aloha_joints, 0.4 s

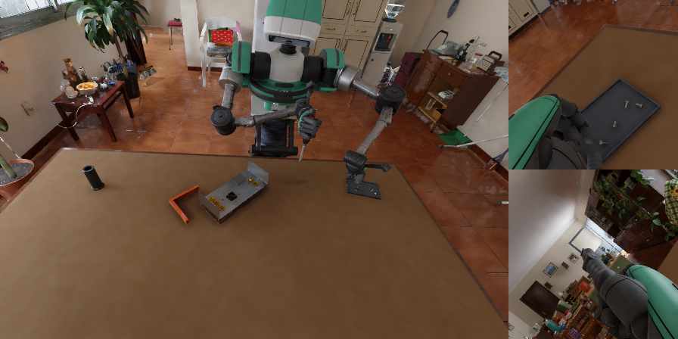R joints 65 14 -76 115 143 91 -21, 519 90 1123, 80 60 9, 59 -80 13, 0, tips 66 94 80, 21 36 68, 5 32 57, -11 29 53, -28 35 67. L joints 94 46 -107 87 -97 106 18, 470 331 814, 17 19 -97, 87 -49 6, 2, tips 17 -35 106, 18 -60 108, 6 -43 74, -10 -40 66, -21 -39 59. Torso joints 229. Base. Camera 1157 -175 1515, -74 5 -68, 1 100 7
[1.636, 0.808, -1.870, 1.526, -1.692, 1.843, 0.309, 0.02, 0.017, -0.035, 0.106, 0.018, -0.060, 0.108, 0.006, -0.043, 0.074, -0.010, -0.040, 0.066, -0.021, -0.039, 0.059, 1.138, 0.239, -1.330, 2.015, 2.493, 1.592, -0.361, 0.00, 0.066, 0.094, 0.080, 0.021, 0.036, 0.068, 0.005, 0.032, 0.057, -0.011, 0.029, 0.053, -0.028, 0.035, 0.067, 0.229, 0.000, 0.000, 0.000]

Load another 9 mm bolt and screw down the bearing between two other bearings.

[1.593, 0.870, -1.835, 1.401, -1.592, 1.840, 0.434, 0.02, 0.017, -0.035, 0.106, 0.018, -0.060, 0.108, 0.006, -0.043, 0.074, -0.010, -0.040, 0.065, -0.021, -0.039, 0.059, 1.149, 0.142, -1.352, 1.976, 2.492, 1.603, -0.379, 0.00, 0.064, 0.095, 0.080, 0.022, 0.037, 0.064, 0.005, 0.035, 0.057, -0.012, 0.031, 0.051, -0.027, 0.036, 0.063, 0.229, 0.000, 0.000, 0.000]
